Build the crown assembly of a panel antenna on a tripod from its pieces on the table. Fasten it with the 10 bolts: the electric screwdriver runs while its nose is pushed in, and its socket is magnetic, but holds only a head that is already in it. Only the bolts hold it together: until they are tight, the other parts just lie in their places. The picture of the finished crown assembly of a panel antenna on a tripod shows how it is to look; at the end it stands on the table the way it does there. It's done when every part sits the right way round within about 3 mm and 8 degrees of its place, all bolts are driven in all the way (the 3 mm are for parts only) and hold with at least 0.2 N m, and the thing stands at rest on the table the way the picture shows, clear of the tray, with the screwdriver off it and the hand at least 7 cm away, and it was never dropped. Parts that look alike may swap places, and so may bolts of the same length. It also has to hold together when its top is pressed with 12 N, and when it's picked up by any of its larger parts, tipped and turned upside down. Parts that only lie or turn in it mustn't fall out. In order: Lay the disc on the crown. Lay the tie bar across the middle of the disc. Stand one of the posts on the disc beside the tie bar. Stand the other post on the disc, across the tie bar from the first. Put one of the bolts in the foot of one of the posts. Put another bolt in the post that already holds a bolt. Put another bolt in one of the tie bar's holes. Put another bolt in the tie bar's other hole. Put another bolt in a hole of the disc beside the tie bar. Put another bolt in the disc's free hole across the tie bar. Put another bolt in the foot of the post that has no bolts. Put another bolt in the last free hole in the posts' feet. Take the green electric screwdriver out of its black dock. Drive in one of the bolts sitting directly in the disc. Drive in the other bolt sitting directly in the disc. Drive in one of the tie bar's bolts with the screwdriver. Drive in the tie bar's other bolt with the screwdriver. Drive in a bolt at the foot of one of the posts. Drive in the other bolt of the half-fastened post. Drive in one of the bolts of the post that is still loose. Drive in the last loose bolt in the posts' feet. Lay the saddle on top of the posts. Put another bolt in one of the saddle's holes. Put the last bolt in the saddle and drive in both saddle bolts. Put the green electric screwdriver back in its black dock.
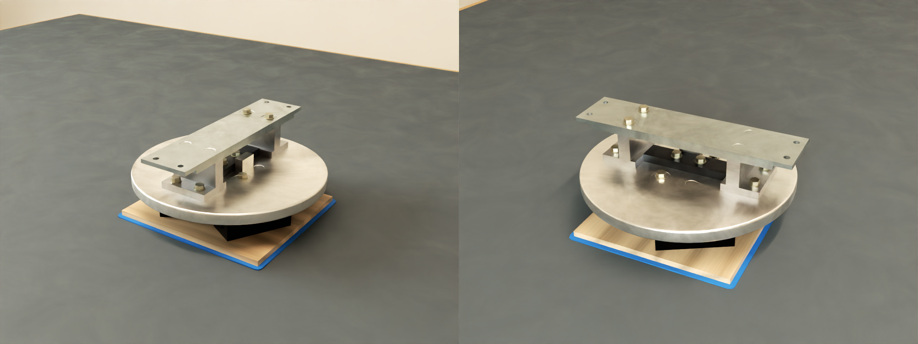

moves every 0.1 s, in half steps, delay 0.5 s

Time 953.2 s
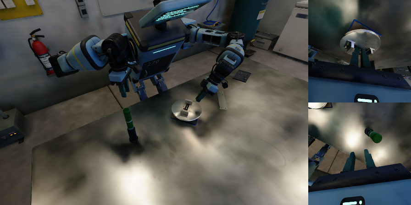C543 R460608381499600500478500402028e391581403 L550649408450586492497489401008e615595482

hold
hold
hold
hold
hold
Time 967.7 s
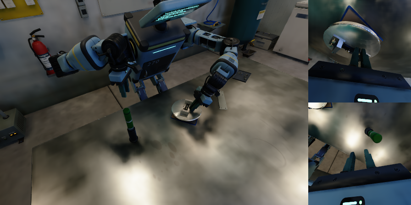C543 R460608381499600500478500402028e391581403 L542658401450586496510501400008e605600471

hold
hold
hold
hold
hold
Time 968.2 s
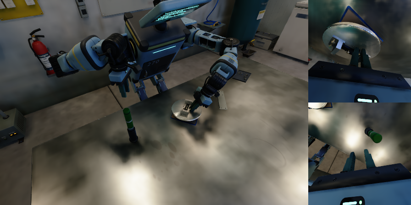C543 R460608381499600500478500402028e391581403 L542659401450586496510501400014e605600471

hold
hold
hold
hold
hold
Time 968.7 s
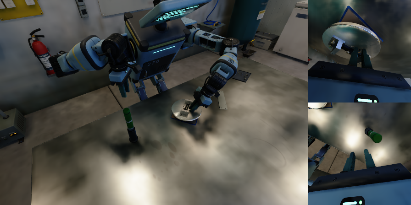C543 R460608381499600500478500402028e391581403 L542659401450586496510501400012e605600471

hold
hold
hold
hold
hold
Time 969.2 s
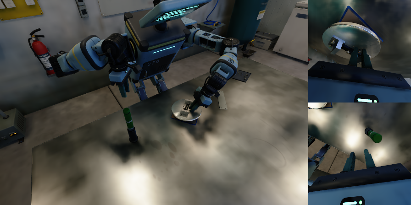C543 R460608381499600500478500402028e391581403 L542659401450586496510501400012e605600471

hold
hold
hold
hold
hold
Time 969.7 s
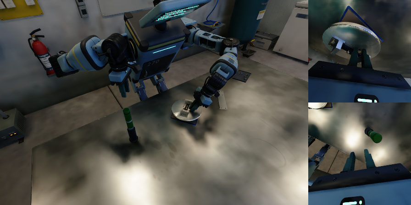C543 R460608381499600500478500402028e391581403 L542659401450586496510501400012e605600471

hold
hold
hold
hold
hold
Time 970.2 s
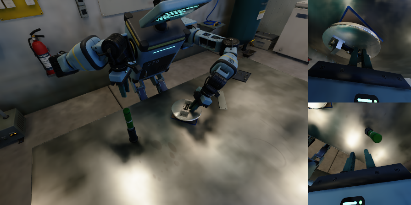C543 R460608381499600500478500402028e391581403 L542659401450586496510501400012e605600471

hold
hold
hold
hold
hold
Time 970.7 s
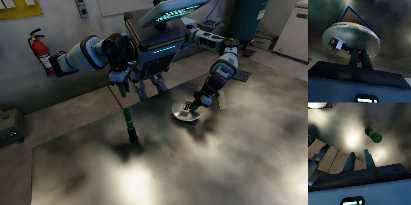C543 R460608381499600500478500402028e391581403 L542659401450586496510501400012e605600471

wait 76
L500494500
L502486501
L510480507496504499500
L521476515490510500500
L536474529484518501500
L550476539480524500500
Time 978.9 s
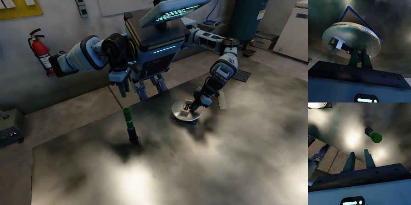C543 R460608381499600500478500402028e391581403 L542659401450586496510501400012e605600471

L565480550473530500500
L575486557467534498500
L578488562465536497500
L577488564466536495500
L577490564466536495500e541504600
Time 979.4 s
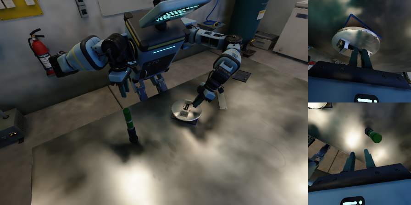C543 R460608381499600500478500402028e391581403 L548653406449586493500492400012e610598476

L578492562466536495500
L578492560466536495500
L579494561466534492505
L582494560464534491500
L581498562464536491500
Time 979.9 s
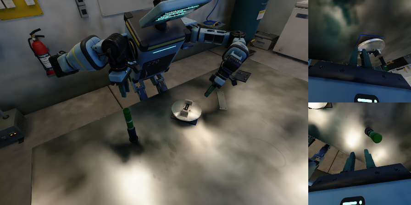C543 R460608381499600500478500402028e391581403 L568649422448584483468462413012e626600500

L579500561465534490500
L578498560464534488500
L575500560463534486500
L573504559463532486500
L573506559465532487500
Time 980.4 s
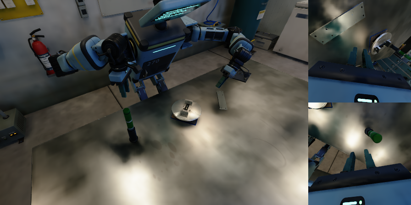C543 R460608381499600500478500402028e391580403 L588647437446580474443443441017e632602528

L577506561465532484500
L578508560463530483500
L578512560463530483500
L578514560466530482500
L578516560464530481500
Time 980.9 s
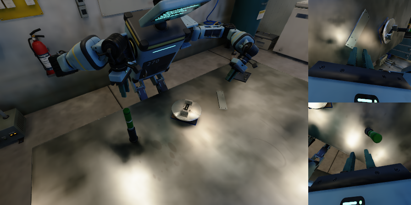C543 R460608381499600500478500402028e391580403 L611647456446575463423438488017e631602551

L578518560464528481500
L578520562464526478500
L578520562465526477500
L575520560467526478500
L567522551470524480500
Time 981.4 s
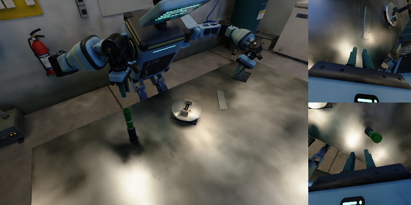C543 R460608381499600500478500402028e391580403 L633650472445570454416454530017e627600564

L555526540473520483500
L539530528482512487500e508510479
L524530518489508492500
L512522507
L503518502
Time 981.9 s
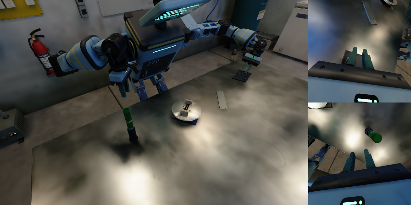C543 R460608381499600500478500402028e391580403 L654655489446563445422486560017e626601567

L500508500
hold
hold
hold
hold
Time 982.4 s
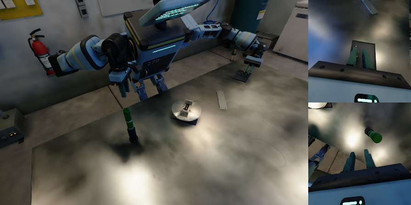C543 R460608381499600500478500402028e391580403 L662662495446560442427500568017e627604561

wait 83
L500502500
L502508501
L502516501
L500522500
L500522500
L500516500
L500510500
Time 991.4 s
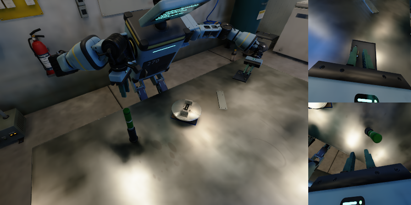C543 R460608381499600500478500402028e391580403 L662663495446561442427500568017e627604561

L500506500
hold
hold
L500498500500502500483
hold
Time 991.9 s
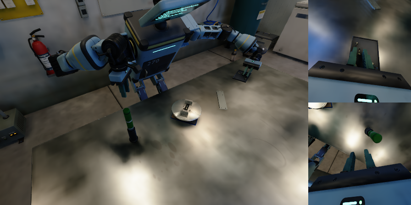C543 R460608381499600500478500402028e391580403 L662668495446561442427500568017e628607559

L500500500
hold
hold
hold
hold
